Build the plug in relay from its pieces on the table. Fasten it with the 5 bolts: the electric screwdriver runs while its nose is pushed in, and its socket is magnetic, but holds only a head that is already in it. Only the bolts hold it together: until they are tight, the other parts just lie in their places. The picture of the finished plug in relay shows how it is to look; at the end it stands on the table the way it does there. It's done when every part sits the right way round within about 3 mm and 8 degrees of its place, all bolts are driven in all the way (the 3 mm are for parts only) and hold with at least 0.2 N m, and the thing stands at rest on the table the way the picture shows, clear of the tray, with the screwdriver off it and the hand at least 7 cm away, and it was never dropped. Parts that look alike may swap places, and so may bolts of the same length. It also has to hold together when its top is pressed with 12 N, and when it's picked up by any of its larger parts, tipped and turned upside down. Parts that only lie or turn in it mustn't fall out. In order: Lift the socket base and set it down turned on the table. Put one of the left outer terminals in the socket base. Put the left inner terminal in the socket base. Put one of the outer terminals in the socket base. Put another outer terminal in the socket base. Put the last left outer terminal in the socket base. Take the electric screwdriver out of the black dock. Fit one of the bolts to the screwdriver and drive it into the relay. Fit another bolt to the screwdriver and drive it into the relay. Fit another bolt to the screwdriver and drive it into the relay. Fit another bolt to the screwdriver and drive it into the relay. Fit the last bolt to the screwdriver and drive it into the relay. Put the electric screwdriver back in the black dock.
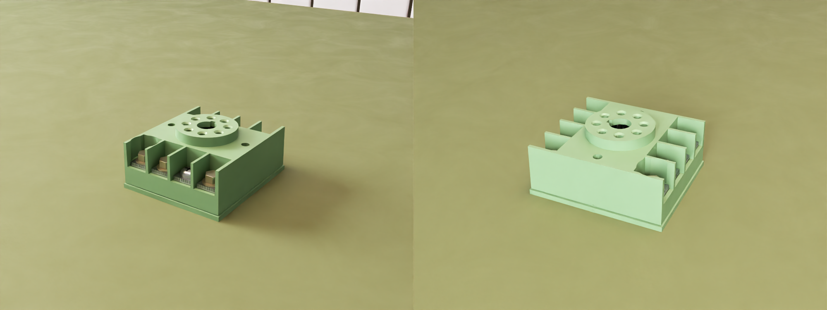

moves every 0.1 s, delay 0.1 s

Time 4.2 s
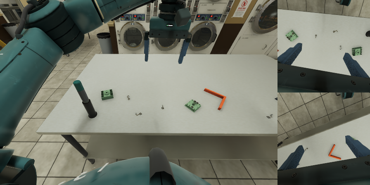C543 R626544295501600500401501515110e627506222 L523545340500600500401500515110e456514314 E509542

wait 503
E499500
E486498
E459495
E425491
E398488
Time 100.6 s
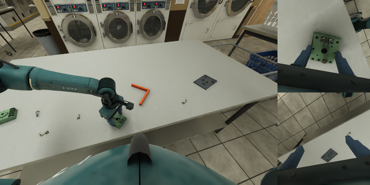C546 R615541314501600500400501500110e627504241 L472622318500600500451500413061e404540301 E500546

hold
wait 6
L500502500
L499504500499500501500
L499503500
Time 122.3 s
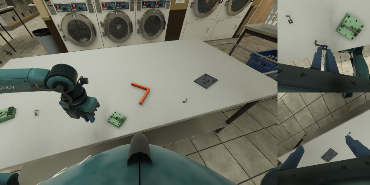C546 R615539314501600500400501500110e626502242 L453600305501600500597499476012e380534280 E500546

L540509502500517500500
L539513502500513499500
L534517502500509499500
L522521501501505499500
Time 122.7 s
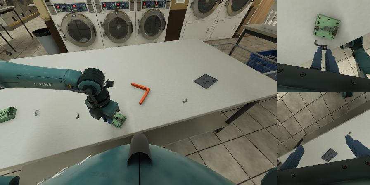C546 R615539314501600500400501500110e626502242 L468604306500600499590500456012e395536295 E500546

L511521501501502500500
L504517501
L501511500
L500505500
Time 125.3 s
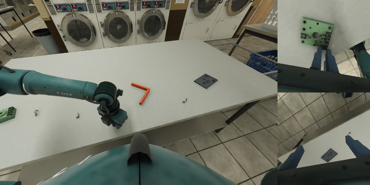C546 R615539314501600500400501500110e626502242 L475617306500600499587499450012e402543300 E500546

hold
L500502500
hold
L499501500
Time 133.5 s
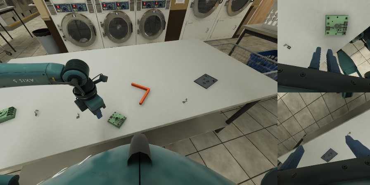C546 R615539314501600500400501500110e626502242 L455600311500600499572500431017e385535285 E500546

L459500511500517500500
L459504510500517500500
L459507510500516500497
L460512510500514501500
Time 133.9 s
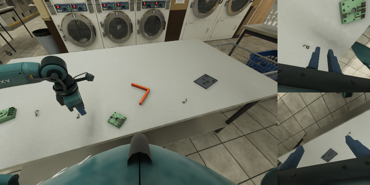C546 R615539314501600500400501500110e626503242 L437600315500600499552499415021e376536272 E500546

L463518509500512501500
L471523506500508500500
L483525504501504500500
L493523502
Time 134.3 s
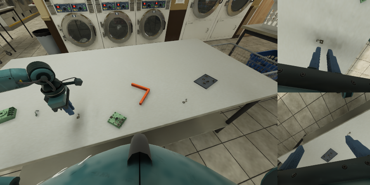C546 R615539314501600500400501500110e626503242 L421608319500600499536499407018e372539264 E500546

L498517501
L500509501
L501503500500500500500
hold
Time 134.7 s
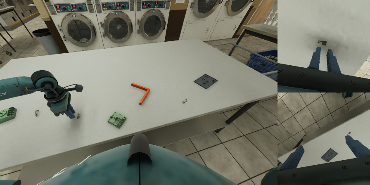C546 R615539314501600500400501500110e626503242 L419615320500600500535500406018e372541264 E500546

L500500500
hold
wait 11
L500505500
L499510501
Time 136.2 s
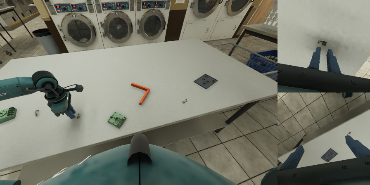C546 R615539314501600500400501500110e626503242 L419616320500600500535500406018e372541265 E500546

L499512501
L500511500
L500508500
L500506500e501498502
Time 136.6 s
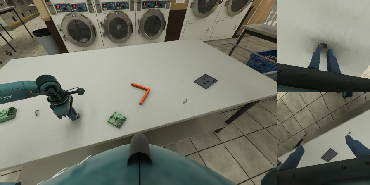C546 R615539314501600500400501500110e626503242 L419620320500600499535500406018e372542266 E500546

Re499501500 L501505500
L501503500e500499501
L500502500
hold
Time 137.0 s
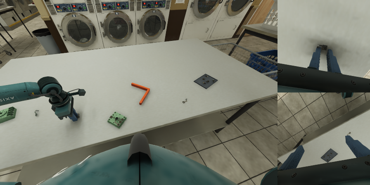C546 R615539314501600500400501500110e626503241 L419622320500600500535500406018e373543266 E500546

L500502499
L500501500
hold
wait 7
L500500500500500500497
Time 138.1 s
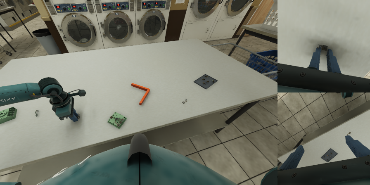C546 R615540314501600500400501500110e626503242 L419623320500600500535500406018e373543267 E500546

hold
L500500500500500500497
hold
L500500500500500500497
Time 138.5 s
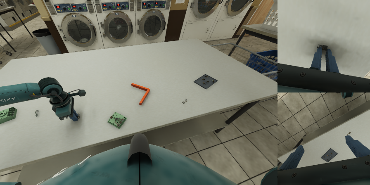C546 R615540314501600500400501500110e626503241 L419623320500600500535500406012e373543267 E500546

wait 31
L500497500
L500489499
L503481500500503500500
L508475501500507500500
L514474503500514500500
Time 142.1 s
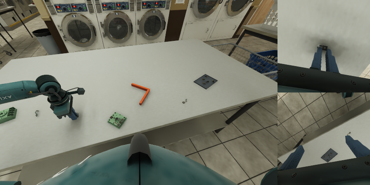C546 R615540314501600500400501500110e626503242 L420619320500600500533500406012e372542266 E500546

L520478503500522500500
L522484503500526500500
L522488502500529500500e508493515
Re499502500 L520490502500530500500
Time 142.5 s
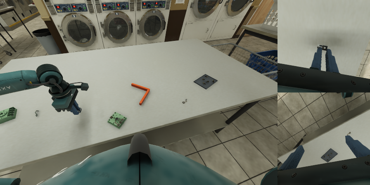C546 R615540314501600500400501500110e626503241 L426610321500600500509500400012e374539270 E500546

L519492502500531500500e508495514
L519494502500531500500
L518495503500531500500
L517497502500531500500
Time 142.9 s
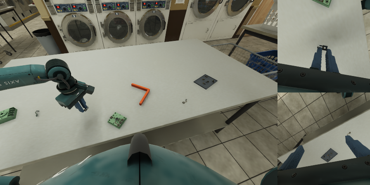C546 R615540314501600500400501500110e626503241 L436606322500600500458500409012e378538276 E500546

L518496502500532499500
L518497501500531499500
L518498501500531500500e511496513
L518498501500532500500
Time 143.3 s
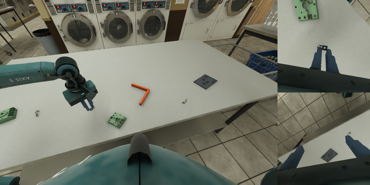C546 R615540314501600500400501500110e626503241 L443604323500600500425500434012e382537282 E500546

L518498502500531500500
L519499502500531500500
L520501502500531500500
L521502502500530500500
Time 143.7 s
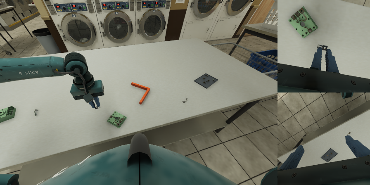C546 R615538314501600500400501500110e626502242 L452601323500600500401500483012e387534288 E500546

L523503502500530500500e517499516
L524506503500529500500
L525510502500526499500
L522515501500520499500
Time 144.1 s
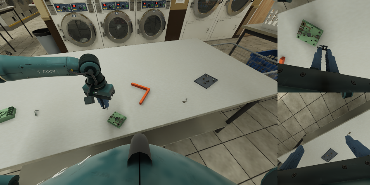C546 R615538314501600500400501500110e626502242 L462603324500600500404500529012e395535295 E500546

L515519501500512500500
L508520501500506500500
L502515501
L500510501
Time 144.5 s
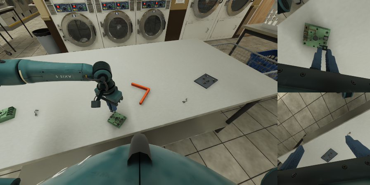C546 R615538314501600500400501500110e626502242 L469611325500600499412500548012e401539299 E500546

hold
L500501500
hold
hold
hold
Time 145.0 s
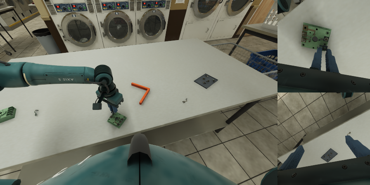C546 R615538314501600500400501500110e626502242 L469614325500600500412500548012e401540299 E500546

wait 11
L500501500
L500504499
L500507498
L499507498
L499506499501501500500
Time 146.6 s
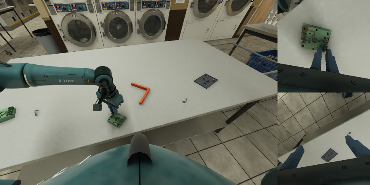C546 R615538314501600500400501500110e626502242 L469615325500600500412500548012e401541299 E500546

L500505500
L500504501500500500500
hold
L501501500
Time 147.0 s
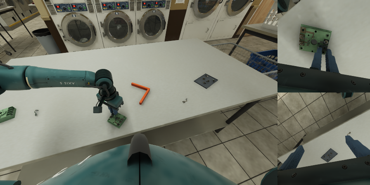C546 R615538314501600500400501500110e626502242 L469617325500600500413500549012e401542299 E500546

L501501500
L500501500
hold
hold
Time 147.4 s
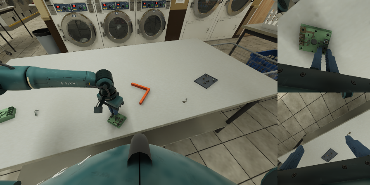C546 R615538314501600500400501500110e626502242 L469618325500600500413500549012e401542300 E500546

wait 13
L500500500500500500505
hold
hold
hold
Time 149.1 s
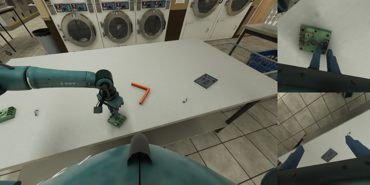C546 R615538314501600500400501500110e626502242 L469618325500600500413500549017e401542300 E500546

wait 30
E502499
E517496
E545490
E579484
E605478
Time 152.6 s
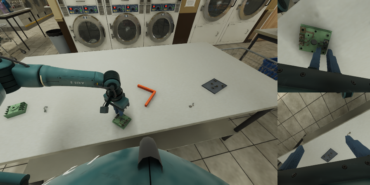C545 R623539300501600500401501511110e626503228 L480618327500600500419500558017e409543310 E507545

E615476
E606478
E578484
hold
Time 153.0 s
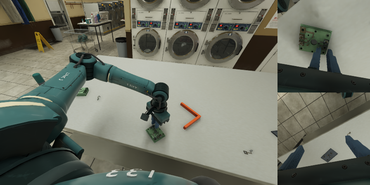C539 R642541236501600499417501555110e612505170 L526621325500600500454500589017e456545342 E533539

hold
hold
hold
hold
hold
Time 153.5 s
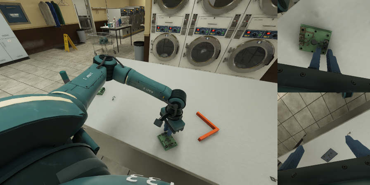C538 R642541221500600499423501563110e606505159 L536621322500600500463500593017e468545345 E539538

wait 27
L500498500
L500490500
L499482501500499500500
L494477506500496500500e490485501
L488476510500492500500
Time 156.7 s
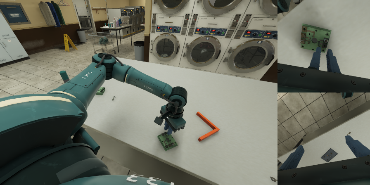C538 R642541221500600499423501563110e606505159 L536617322500600500462500593017e467544346 E539538

L483479515500484500500
L479485518500477500500
L480489519500473500500
L482492518500471500503
